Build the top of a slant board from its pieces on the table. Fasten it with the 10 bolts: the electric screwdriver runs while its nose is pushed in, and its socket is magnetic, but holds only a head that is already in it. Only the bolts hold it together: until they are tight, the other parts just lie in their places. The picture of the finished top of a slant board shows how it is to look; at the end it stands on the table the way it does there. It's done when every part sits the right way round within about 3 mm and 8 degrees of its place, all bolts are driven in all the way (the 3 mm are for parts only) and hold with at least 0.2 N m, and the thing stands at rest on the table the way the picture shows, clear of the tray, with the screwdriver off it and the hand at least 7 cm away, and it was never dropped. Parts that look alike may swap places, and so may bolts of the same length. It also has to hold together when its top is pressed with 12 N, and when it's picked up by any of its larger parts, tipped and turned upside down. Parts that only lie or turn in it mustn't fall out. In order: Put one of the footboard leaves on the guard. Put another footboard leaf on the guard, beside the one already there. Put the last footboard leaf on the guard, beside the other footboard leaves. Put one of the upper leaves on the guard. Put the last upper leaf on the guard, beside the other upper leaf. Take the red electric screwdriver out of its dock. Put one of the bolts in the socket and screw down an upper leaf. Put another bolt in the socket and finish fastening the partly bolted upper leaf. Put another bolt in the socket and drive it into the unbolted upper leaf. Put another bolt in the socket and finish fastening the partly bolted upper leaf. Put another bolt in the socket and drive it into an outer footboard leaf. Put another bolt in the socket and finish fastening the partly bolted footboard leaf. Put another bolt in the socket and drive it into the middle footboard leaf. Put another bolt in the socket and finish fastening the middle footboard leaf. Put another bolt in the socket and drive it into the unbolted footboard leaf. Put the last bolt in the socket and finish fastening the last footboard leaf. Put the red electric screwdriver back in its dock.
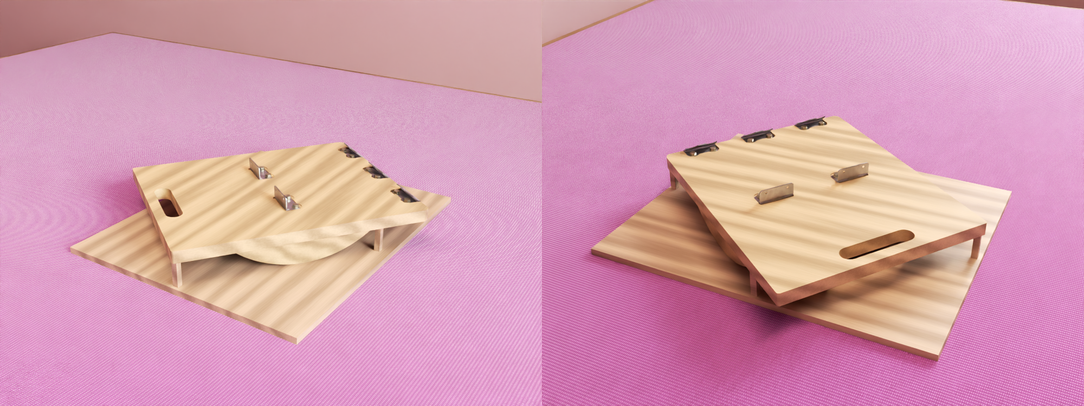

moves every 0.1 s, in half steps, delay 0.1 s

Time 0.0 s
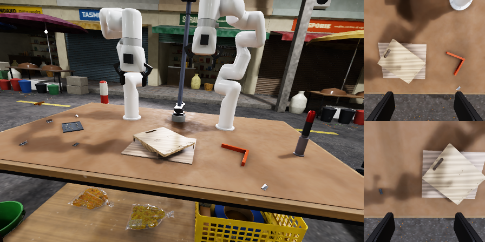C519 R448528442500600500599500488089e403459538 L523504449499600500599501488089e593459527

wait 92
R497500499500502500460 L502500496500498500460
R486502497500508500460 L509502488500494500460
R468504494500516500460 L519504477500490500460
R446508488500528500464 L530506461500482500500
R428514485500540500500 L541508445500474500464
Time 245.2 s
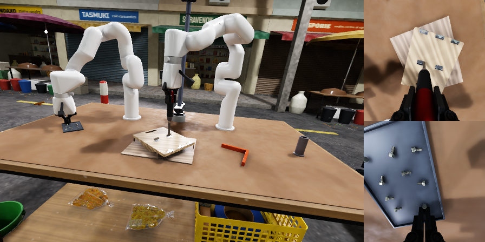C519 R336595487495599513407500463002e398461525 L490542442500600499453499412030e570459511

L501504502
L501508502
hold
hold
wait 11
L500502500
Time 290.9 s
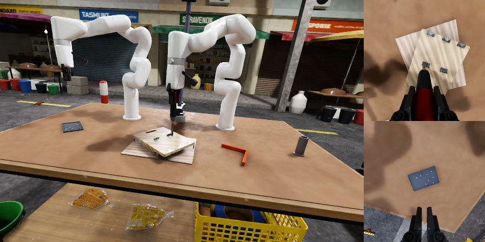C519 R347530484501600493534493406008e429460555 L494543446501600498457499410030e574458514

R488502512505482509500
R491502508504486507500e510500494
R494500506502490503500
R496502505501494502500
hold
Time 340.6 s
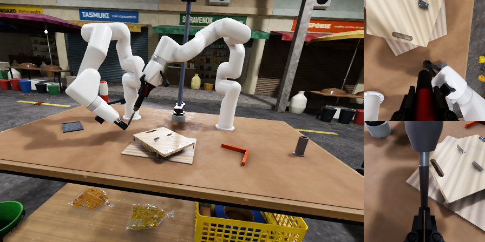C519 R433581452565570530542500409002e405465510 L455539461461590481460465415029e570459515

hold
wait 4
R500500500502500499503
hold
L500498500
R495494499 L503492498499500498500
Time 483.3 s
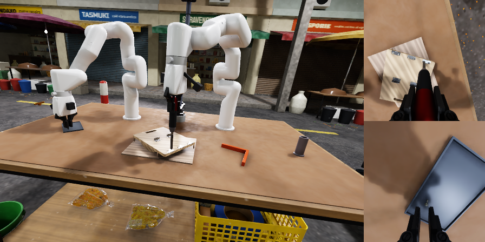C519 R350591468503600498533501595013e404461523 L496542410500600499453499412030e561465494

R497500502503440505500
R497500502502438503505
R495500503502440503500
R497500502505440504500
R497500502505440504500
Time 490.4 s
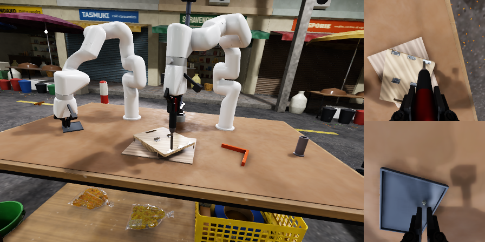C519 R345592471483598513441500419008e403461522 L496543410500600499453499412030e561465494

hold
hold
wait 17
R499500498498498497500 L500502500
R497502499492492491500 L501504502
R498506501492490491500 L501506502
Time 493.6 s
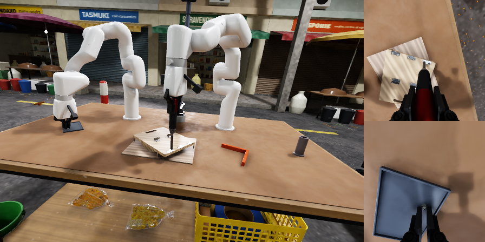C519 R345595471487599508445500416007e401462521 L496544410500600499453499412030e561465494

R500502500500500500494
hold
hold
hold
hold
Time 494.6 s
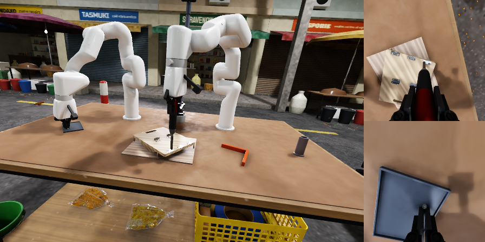C519 R345595471487599508445500416002e401462521 L496545410500600499453499412030e560465494

hold
hold
hold
hold
hold
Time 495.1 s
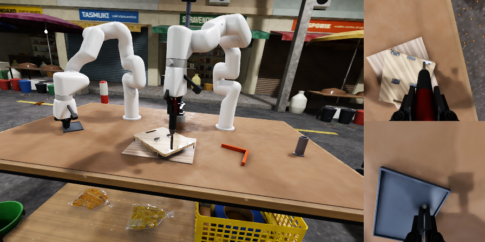C519 R345595471487599508445500416002e401462521 L496545410500600499453499412030e561465494

hold
hold
hold
hold
hold
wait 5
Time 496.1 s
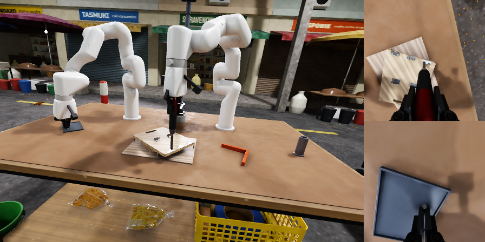C519 R345595471487599508445500416002e401462521 L496545410500600499453499412030e561465494

hold
hold
hold
hold
hold
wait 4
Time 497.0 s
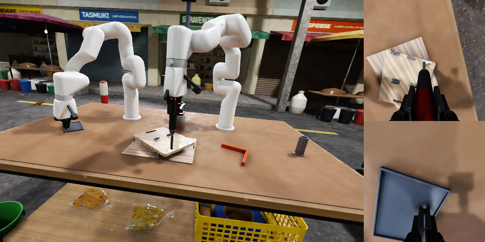C519 R345595471487599508445500416002e401462521 L496545410500600499453499412030e561465494

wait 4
L500506500500498500500
L500500500500492500500
L500496500500492500500
L500492500
L500490500
hold
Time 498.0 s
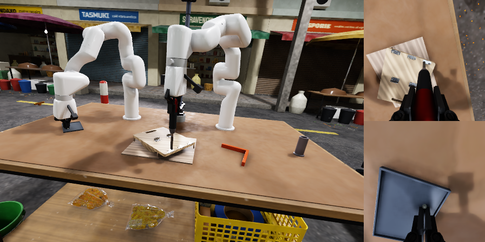C519 R345595471487599508445500416002e401462521 L496544410500600499457499410030e561465494

L499490498
hold
hold
hold
hold
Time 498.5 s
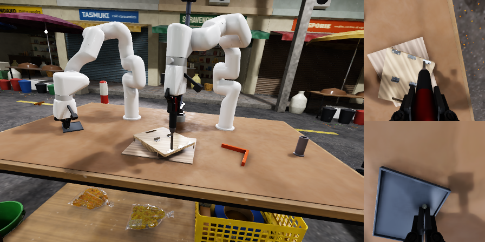C519 R345595471487599508445500416002e401462521 L496543410500600499457499410030e561465494

R501496502 L500494500
R501490502 L500488500
R510478497501496497500 L496478505498502501500
R525468492502492492500 L489468513498508501500
R544462488505486485500 L478464525498520504500
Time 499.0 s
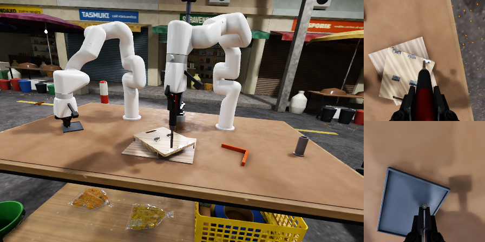C519 R347591471489599508447501415002e402461523 L495540411499600498456498410030e561465495

R566462486508478479500 L470464539495530508500
R584464480508472474500 L463468550493536511500
R596466477509468472500 L454474563491544512500
R600472477506468468500 L451478569489548513500
R604476475505468466500 L452482568488548512500
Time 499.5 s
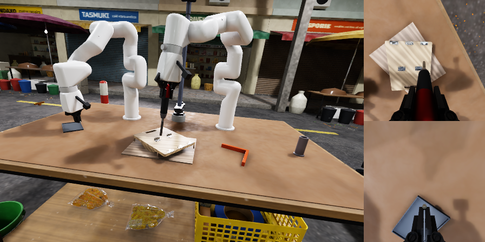C519 R365583467505599513467514406002e410459529 L487532422491599494432490427030e566461503

R604482475504468467500 L453484566486546511500
R607486475501468467500 L451486569486546511500
R605490476500468465500 L448488573483546510500
R605494476499470463500 L449494570483546510500
R605498476496470463500 L449500570482546509500
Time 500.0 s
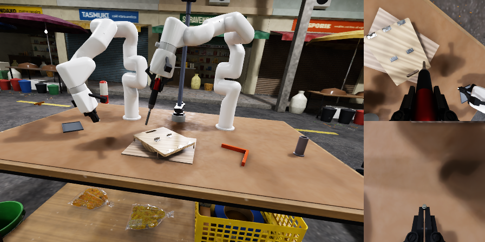C519 R396577459532593521506520402002e412459527 L472529443475596488409472470030e572458513

R604500475494472464500 L450500568479544508500
R602504476493474465500 L452504564481542507500
R603508477493474465500 L457512556483536506500
R588510484493478469500 L465516540487526506500
R573512489493484476500 L474516523491518505500
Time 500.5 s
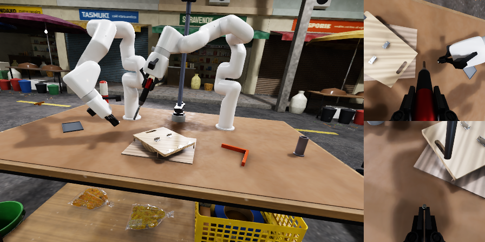C519 R423578453554580527536507407002e410461518 L459531461463592483407465511030e574458518

R551512495495492484500e490508483 L485516509495510503500
R528510500498498492500 L492514502
R510506501498500497500 L496508500
R504504502
hold
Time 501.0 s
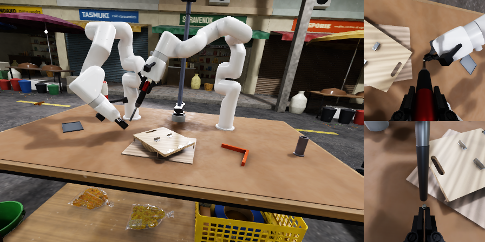C519 R433580452560575527542500409002e408463514 L456534463461590483409464519030e573458517

R500500500
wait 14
L499502498
L493510497
L492516495
L493514497
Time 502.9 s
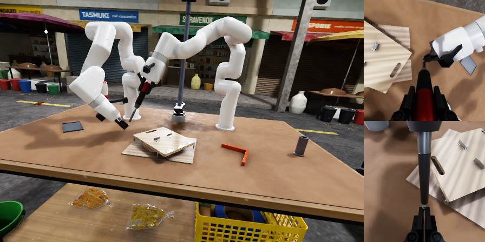C519 R433581452560575527541500409002e408463514 L455536462461590483409464518030e572458517

L496508498
L497504499
L497502499
L498504501
L500502500502492503500
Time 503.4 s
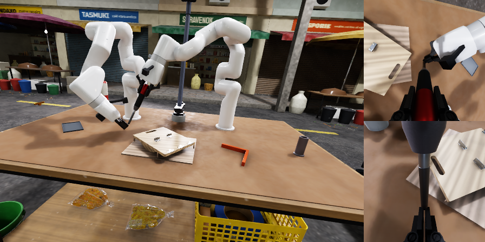C519 R433581452560575527541500409002e408463514 L454538462461590483409464518030e570459515

L500502500510472505500
L499500498517456509500
R500498500 L499500498521450511500
L502500499521450511500
L502500499519450512500
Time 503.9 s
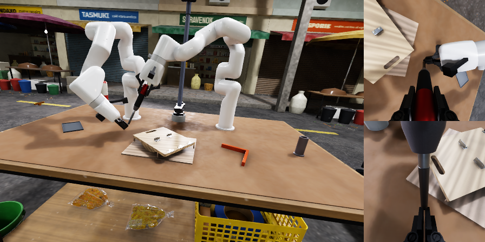C519 R433581452560576527541500409002e408463513 L454538461461590483411458482030e570459515

L500500500518452510500
L499500498520450509500
L499500498521450511500
L500502500521450511500
L500500500520450509500
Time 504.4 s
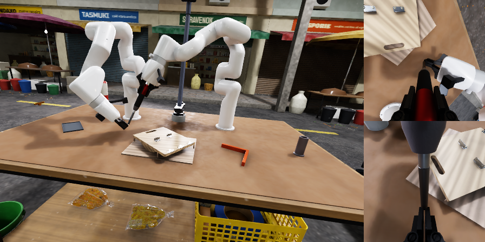C519 R433581452559576527541500409002e408463513 L454538461461590482431458441030e570459515

L500500500520450509500
L502500499515460510500
L502500499508482505500
L500498500499500498500
hold
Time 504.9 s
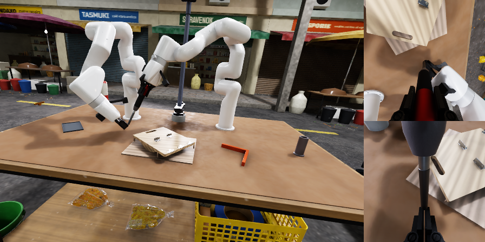C519 R433580452560575527541500409002e408463514 L455539461461590482461465415030e570459515

L500500500
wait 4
R500500500500500500514
R500500500500500500503
L502498499
R497494499 L505492497
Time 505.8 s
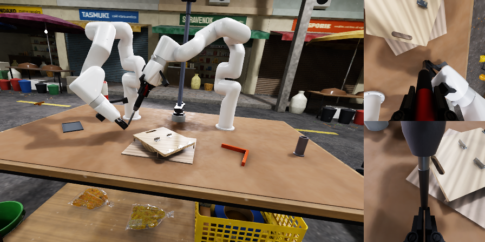C519 R433581452560576527541500409007e408463514 L455539461461590481459465416030e570459515

R489486497499500503500 L509482492500500500500
R476474496498502508500 L522476478502500496500
R467462496497504514532 L535474460505500492500
R453448500494506525500 L548474436506498487500
R445440505490506534500 L556478422509500483500
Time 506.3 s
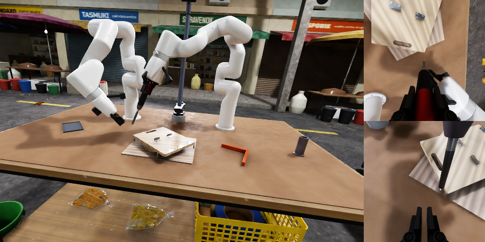C519 R428575451555579525540501408008e410461519 L459535456465592483458468415030e572458516

R436438506486508539500 L561486412510500482500
R431442509485510542500 L562488405509500483500
R423450511486512543500 L560494406508500481500
R421458513486512543500 L560498406509500480500
R426470512486510539500 L561504407509500480500
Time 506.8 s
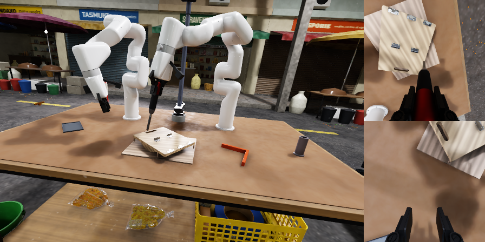C519 R411560453525596511530503405040e422458541 L475532433481598490454482413030e567460507

R436480510486508532500 L560508410508500481500e467522450
R451488508490506522500 L554516419507500484500
R472494503495504515500 L541522436506500487500
R488500503498502508500 L527526456504500491500
L519526470501498495500
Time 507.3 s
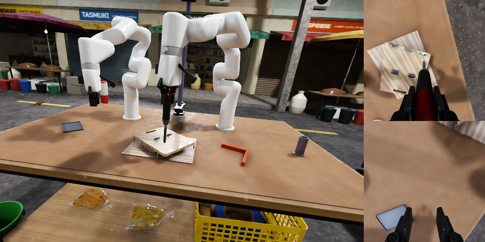C519 R395554456500600500522500403040e429460552 L490536409498600499452498413030e559466494

R500500500 L510520485
L502514496
L498506501
hold
hold
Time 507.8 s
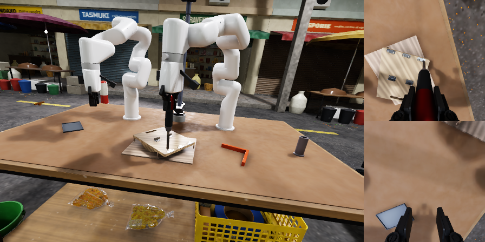C519 R395555456499600500522500403040e429460552 L492540406499600499452499412030e558468491

hold
hold
hold
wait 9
L501500502
L501502502
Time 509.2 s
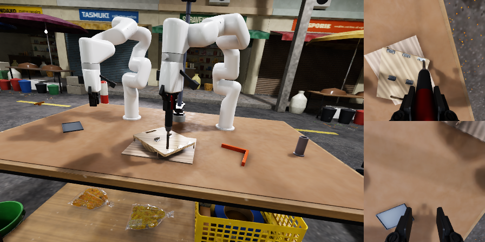C519 R395555456499600500523500403040e429460552 L492540406499600499452499412030e558468491

L501504502
hold
L501502502
L500502500
L502504499
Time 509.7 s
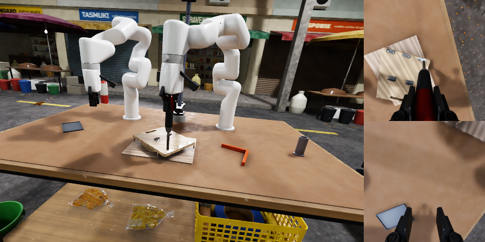C519 R395555456499600500522500403040e429460552 L492541406499600499452498412030e558467491

L502504499
L500504500
L500506500
L500506500
hold
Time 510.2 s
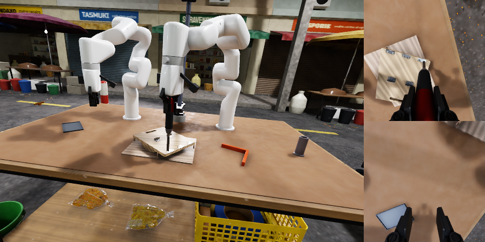C519 R395555456499600500523500403040e429460552 L492543406499600499452499412030e558468491

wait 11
L500504500
hold
L501508502
L501510502
hold
L500510500
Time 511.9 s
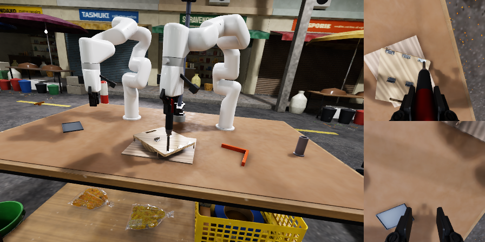C519 R395555456499600500523500403040e429460552 L492544406499600499452498412030e558467491

hold
L500510500
hold
hold
L501510502
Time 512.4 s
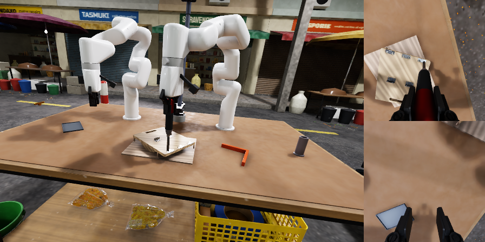C519 R395555456499600500522500403040e429460552 L492544406499600499452499412030e558468491

hold
hold
L500510500
hold
hold
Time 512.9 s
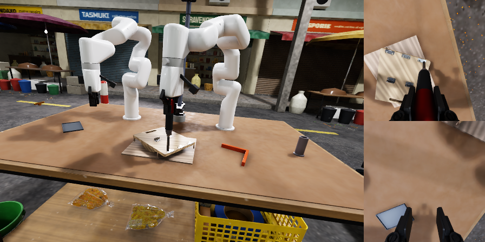C519 R395555456499600500522500403040e429460552 L492544406499600499452499412030e558468491

hold
L501510502
hold
hold
L500510500
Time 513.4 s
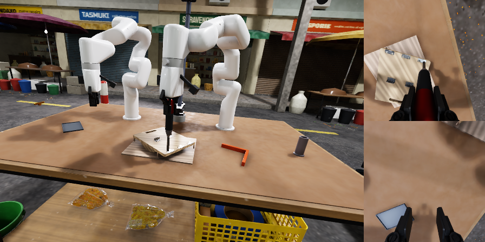C519 R395555456499600500523500403040e429460552 L492544406499600499452498412030e558468491

hold
hold
hold
hold
hold
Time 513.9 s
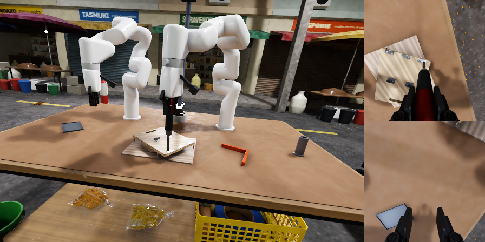C519 R395555456499600500522500403040e429460552 L492545406499600499452499412030e558468491

hold
hold
hold
hold
hold
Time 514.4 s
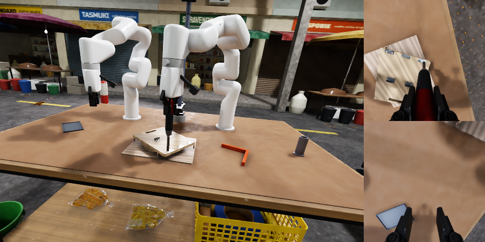C519 R395555456499600500522500403040e429460552 L492545406499600499453499412030e558468491

hold
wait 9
L501506502500498500500
L500502500500494500500
L500496500500492500500
L500492500
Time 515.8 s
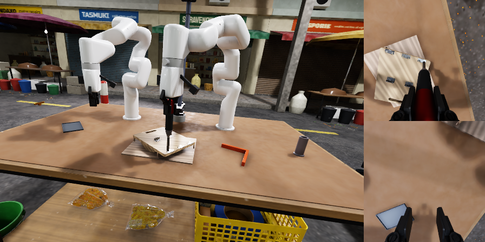C519 R395555456499600500522500403040e429460552 L492544406499600499454499411030e558468491

L500490500
hold
hold
hold
hold
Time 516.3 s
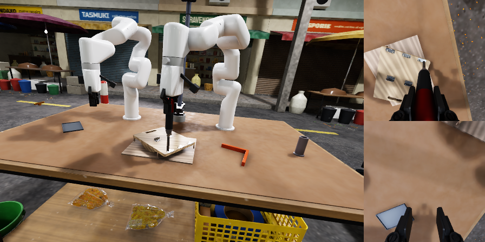C519 R395555456499600500522500403040e429460552 L492543406499600499456498410030e558467491

hold
hold
L500490500
L503482501
L513472502
